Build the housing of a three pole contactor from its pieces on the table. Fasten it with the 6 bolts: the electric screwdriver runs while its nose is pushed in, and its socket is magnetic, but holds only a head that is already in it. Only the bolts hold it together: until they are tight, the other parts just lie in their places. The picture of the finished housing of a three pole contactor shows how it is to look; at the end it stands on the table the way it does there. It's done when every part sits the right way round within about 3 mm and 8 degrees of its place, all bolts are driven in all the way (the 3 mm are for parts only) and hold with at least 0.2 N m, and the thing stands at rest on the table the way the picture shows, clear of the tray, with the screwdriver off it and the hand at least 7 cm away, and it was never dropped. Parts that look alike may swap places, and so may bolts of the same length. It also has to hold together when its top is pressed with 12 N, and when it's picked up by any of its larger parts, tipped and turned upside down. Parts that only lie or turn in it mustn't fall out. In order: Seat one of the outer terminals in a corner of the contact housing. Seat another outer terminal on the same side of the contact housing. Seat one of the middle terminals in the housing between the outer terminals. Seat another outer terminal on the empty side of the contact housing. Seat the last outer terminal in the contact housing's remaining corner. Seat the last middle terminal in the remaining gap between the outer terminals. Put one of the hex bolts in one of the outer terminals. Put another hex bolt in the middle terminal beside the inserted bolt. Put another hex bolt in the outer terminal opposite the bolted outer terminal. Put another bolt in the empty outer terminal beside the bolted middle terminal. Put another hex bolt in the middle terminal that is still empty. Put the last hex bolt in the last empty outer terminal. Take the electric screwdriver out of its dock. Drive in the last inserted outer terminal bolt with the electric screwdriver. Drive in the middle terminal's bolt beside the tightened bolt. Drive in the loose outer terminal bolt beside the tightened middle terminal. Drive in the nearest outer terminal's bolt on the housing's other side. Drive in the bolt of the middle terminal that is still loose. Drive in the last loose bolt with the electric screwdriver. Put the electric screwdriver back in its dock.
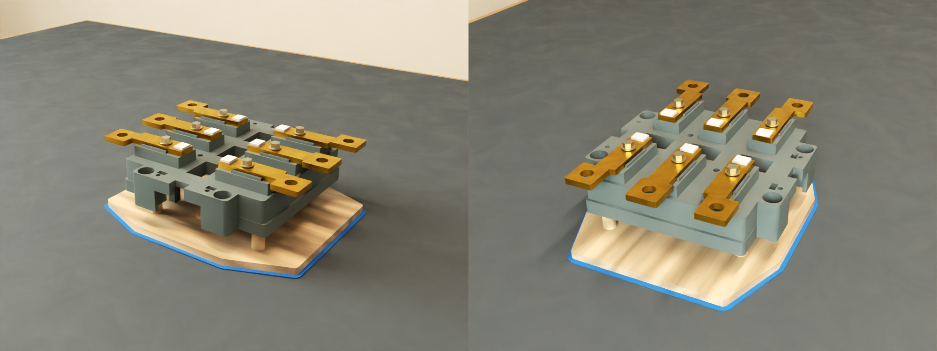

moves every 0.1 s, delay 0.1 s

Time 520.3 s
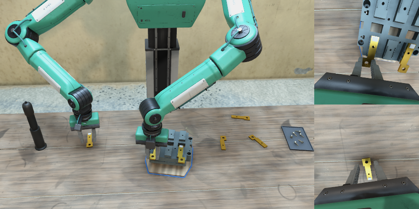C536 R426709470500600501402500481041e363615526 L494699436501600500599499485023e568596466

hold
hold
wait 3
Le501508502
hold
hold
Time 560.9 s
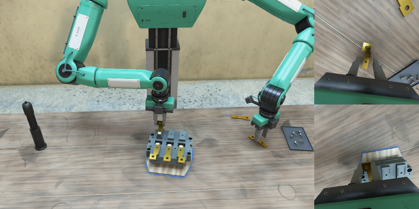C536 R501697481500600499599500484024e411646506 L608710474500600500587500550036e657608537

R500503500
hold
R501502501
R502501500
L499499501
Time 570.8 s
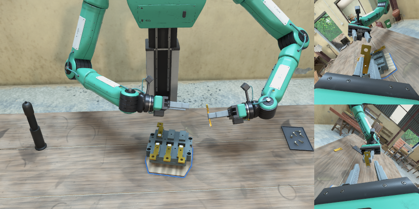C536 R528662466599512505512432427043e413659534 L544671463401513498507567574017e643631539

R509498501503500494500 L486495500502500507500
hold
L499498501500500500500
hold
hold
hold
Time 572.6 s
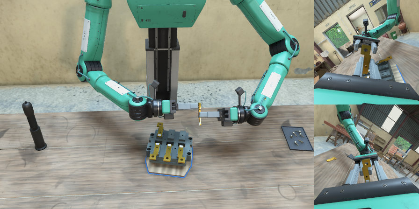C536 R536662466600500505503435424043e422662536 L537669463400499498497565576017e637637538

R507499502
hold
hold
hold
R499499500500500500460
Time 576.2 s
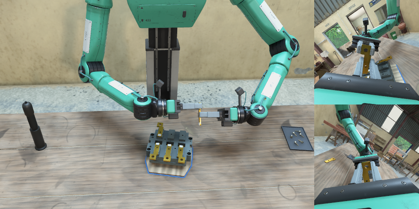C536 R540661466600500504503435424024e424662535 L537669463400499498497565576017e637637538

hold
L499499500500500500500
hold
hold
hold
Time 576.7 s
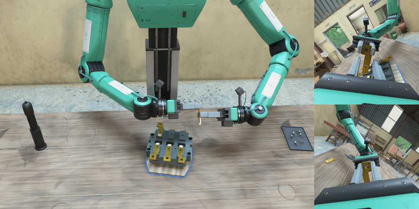C536 R540662466600500505504435424024e424662535 L537669462400499497497565576036e637637538

R498499501e503501502 L503499502
R495499501 L509499503500500499500
R490499503498500503500 L521501507502500494500
R483501505495500508500 L533504512505500487500
R480503508491499517500 L541509520507499480500
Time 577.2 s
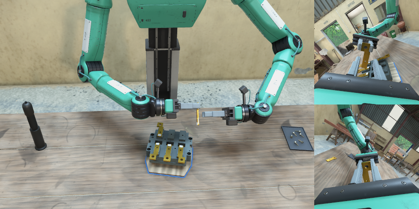C536 R537662467600503505506434425024e423662536 L544669464400504497501563577036e640634540

R482506511488497525500 L544514527509498474500
R488511513486496530500e471481469 L543517533510497470500
R493517513485494532500 L542518536510496468500
R497521513485493534500 L540520540510496468500
R498524511486491534500 L538520542510495468500
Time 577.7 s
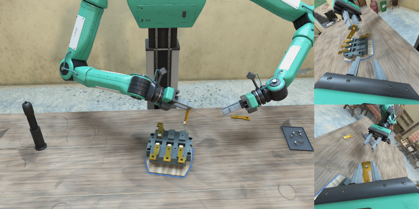C536 R531668473586551505544431443024e408654524 L566678479415552497523543587036e660608547

R498525509487490534500 L536520543509494468500
R497524507488489535500 L536521543508493468500
R496522506490488534500 L534525541507492468500
R495522505492487534500 L532530541506491468500
R495522504494487532500 L529532537504491469500
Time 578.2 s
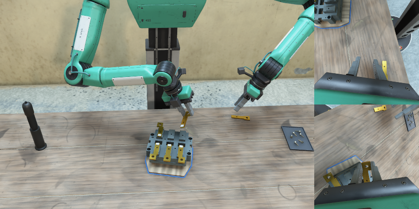C536 R530681476540592502587463468024e419649505 L585690501457590499528515595036e667590553

R494522503496488529500 L525532532503491471500
R494522502497491522500 L519530525502492476500
R495522502498494513500 L512526517501494482500
R497519501499497506500 L506520510501497489500
R498514501 L502515506501499494500
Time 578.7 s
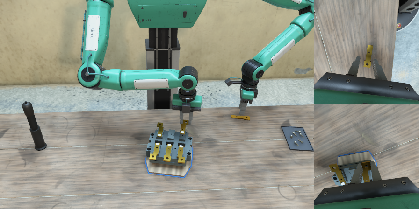C536 R528693477501600500599499484024e435644494 L596705513497600499518501598036e665598553

R500508501 L501509504
R500504501 L500505503
L500502501
R499499501500500500500
hold
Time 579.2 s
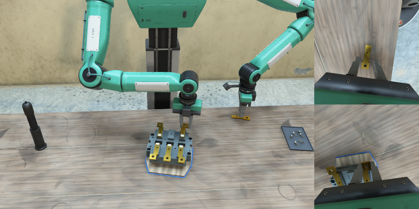C536 R528697477500600500599500484024e436645494 L597709515500600500518500598036e663602553

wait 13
R499500500
R498503500
R498504500
R498504500
R499503500
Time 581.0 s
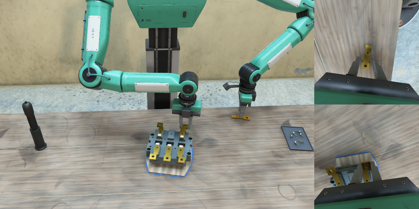C536 R527698477500600500599500484024e436645495 L597709514500600500518500598036e663602553

R500503501
R501502501
R502500501
hold
R500499501
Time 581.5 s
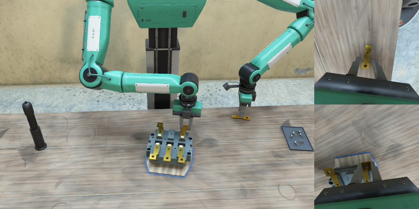C536 R528699477500600500599500484024e437645495 L597709514500600500518500598036e663602553

R499500501
R499501501
hold
R498501501
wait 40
R499501501500500500515 L499501501
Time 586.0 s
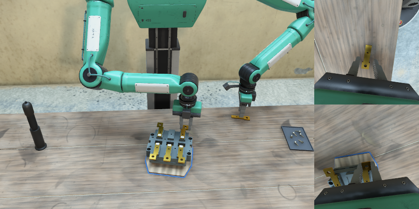C536 R528699477500600500599500485024e436645495 L597709515500600500518500598036e663602553

R499501501500500500513 L499505501499499500500
L499508501499498500500
L499511502500497500500
L499511502
L499509502
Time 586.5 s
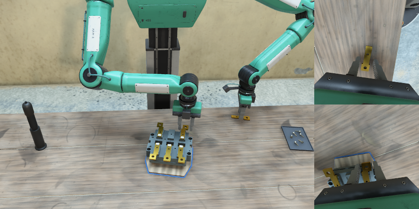C536 R528700477500600500599500485037e436645495 L597713515500600499516501599036e662604553

L499505501
L499502501
hold
L499499501500500499464
hold
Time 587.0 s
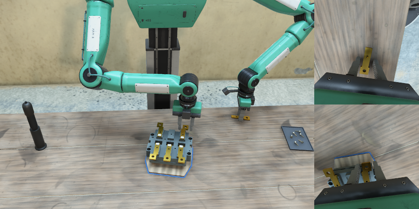C536 R528700477500600500599500485037e436645495 L597716515500600500515500599036e661606553

hold
hold
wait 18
R499497501 L499496498500499501500
R500493501 L498490494500498502500
R500486501500500498500 L496482484500495505500e504489494
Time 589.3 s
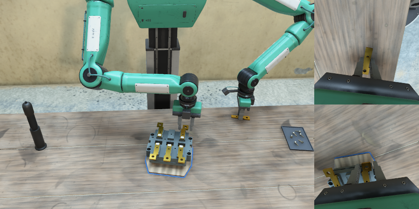C536 R528699477500600500599500485037e436645495 L597715515500600500514500599017e661606552

R499478501500499494500 L493475473500489511500
R498476500501497487500 L491472462502483517500
R499478499501495480500e466496504 L489472457504478522500
R500479499500494475506 L487473453506476525500
R501478499499494472500 L483473453507475527500
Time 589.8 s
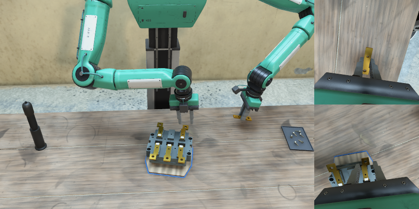C536 R528690477517599501598483488037e428644495 L593704500477597501491497600017e664599550

R501479499499494470500 L478473455510476527500
R500479497498494470500 L475473457512477527500
R498480497498494470500 L470471460514478527500
R496480497497494470500 L466467466516480527500
R495480496497495470500 L460465475518482527500
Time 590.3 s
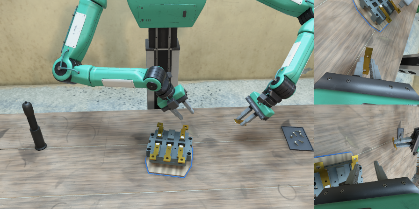C536 R528679475563577503577437500043e407644506 L582690476435576499459465584017e662603545

R494480495496496470500 L455466484520484527500
R495482493496497470500 L450469491522486527500
R497485492496497470500 L448472495523489527500
R503488492495498471500 L448475494524491527500
R510491494495499472500 L451478489524493526500
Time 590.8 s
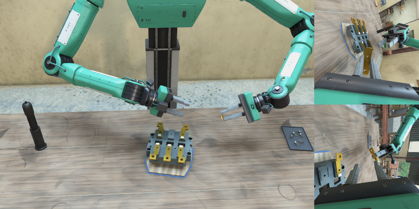C536 R526669472593535505535407510043e396645518 L558674468407537499468420551017e654615540

R515494496496499476500 L457483488521495523500
R515496498497500483500 L467488488516497518500
R511497500498500491500 L479492491510498512500
L489495496505499505500
R500499501500500499500 L495498500
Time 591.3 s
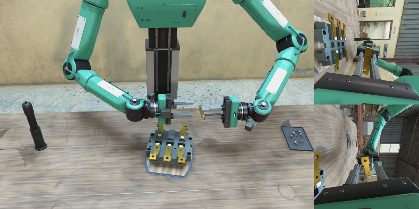C536 R532667469600502505501401517043e410656530 L540666462400504499496402520017e642631535

L498499501500500500500
hold
hold
hold
R499499501
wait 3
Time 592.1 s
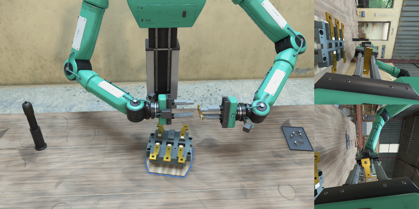C536 R533666469600500505499401517043e410657530 L538666461400501498499401517017e641631535

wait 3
R500499501
R502500501
R506501501
R511501500
R514501500
R513500501
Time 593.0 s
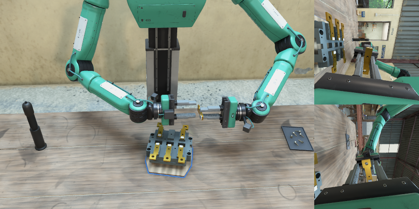C536 R536667469600500505499401517043e412657530 L538666461400501498499401517017e641631535

R509499502
R504499501
R501499501
hold
R499499501499501499460
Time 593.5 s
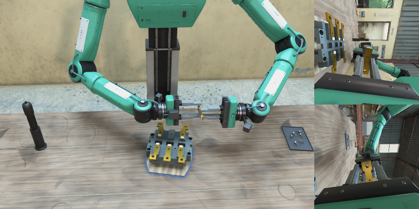C536 R540667469600500505499401517043e416658528 L538666461400501498499401517017e641631535

R499499501499501499460
R499499501500500500472
R499499501
hold
hold
hold
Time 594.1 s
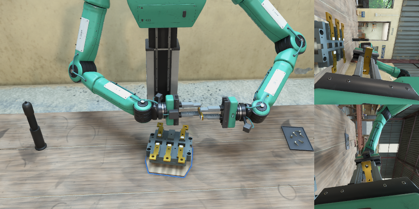C536 R540667469600500504499402517025e416658529 L538666461400501498499401517017e641631535

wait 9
L499499501500500500519
hold
hold
hold
R498499501 L502499502
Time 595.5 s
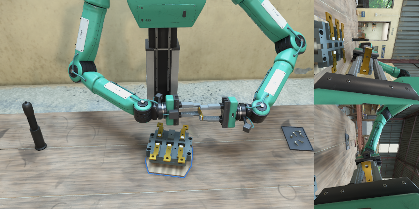C536 R540667469600500505499401517025e416658529 L538666461400501498499401517036e641631535

R497499501 L508499502500500499500
R492499501500500502500 L518500503500500496500
R485500502501500507500 L532502505501500491500e521476503
R479501502502500515500e467482483 L544505507502500486504
R475502504504501523500 L551507509503500480500
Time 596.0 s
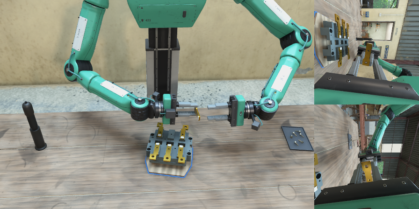C536 R535668470600507504506401516025e411656528 L548667463400510498490402516036e646626536

R475503506505501529500 L554509512504500477500
R477504509506502531500e466458455 L555508511503499477500
R479505511506503532500 L555509511503499478500
R481510512505504533500 L556510512503499477500
R482515511504505534500 L556510514503499476500
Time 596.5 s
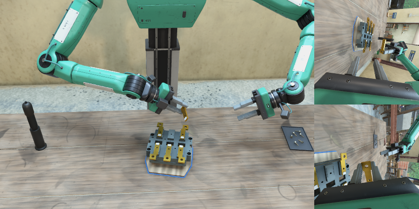C536 R524670474583556504556417506025e393638509 L577672467412547498453412510040e661604542

R485521510504506535500 L556510516504498476500
R487523508503507535500 L555510517503498476500
R489524507502507535500 L557510516503498476500
R490523506501508534500 L558509516503498475500
R491522504501507531500 L556510516503498475500
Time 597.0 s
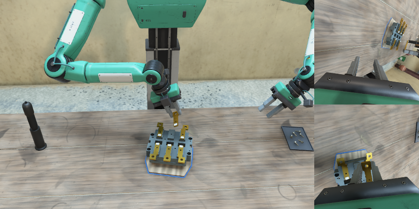C536 R517682478536593501593465493025e404637497 L607678475440580499420440504040e667587550

R492521503500506527500 L555511516502498476500
R494522503500504520500 L554513516502498476500
R497521503500503512500 L555514515502497475500
R498518503 L554516515501497476500
R499513503500500501500 L549517514501498479500
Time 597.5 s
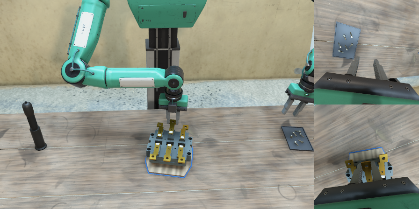C536 R514693478500600500599500484025e421639491 L637685482480598500402480498040e669578556

R499506503 L534514510501498484500
L519509506501499490500
R499500501 L508504503500500495500
hold
hold
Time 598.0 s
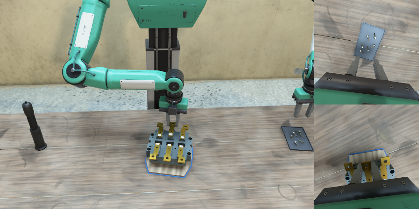C536 R514696479500600500599500484025e422640492 L650690485500600500400500496040e669578557

hold
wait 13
R499501500
R498503500
R498504501
R498503501
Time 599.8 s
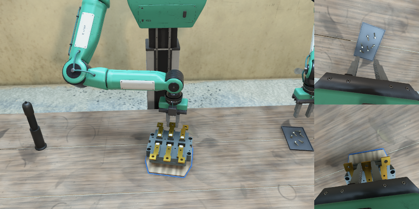C536 R514697479500600500599500484025e422640492 L650690485500600500400500496040e669578557

R500502501
R501502501
R502501501
hold
hold
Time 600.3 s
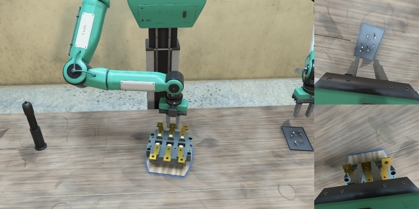C536 R514698479500600500599500484025e422640492 L650690486500600500400500496040e669578557

R500500501
R499501501
R499501501
R498501501
hold
hold
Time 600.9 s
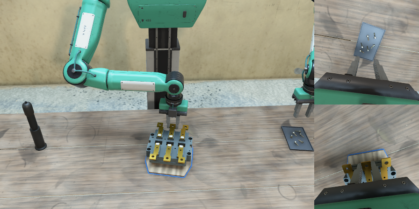C536 R514699479500600499599500484025e422640492 L650690486500600500400500496040e669578557

hold
Re502504504
hold
hold
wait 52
R499501501501500500515
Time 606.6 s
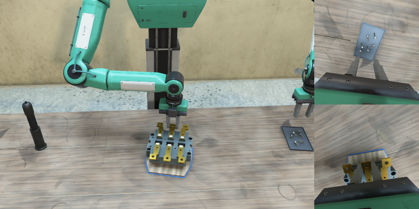C536 R514699479500600499599500484025e422641493 L650690486500600500400500496040e669578557

R499501501501500500511
hold
hold
R498497500 L499497500501499500500
R498492500 L499495498503497501500
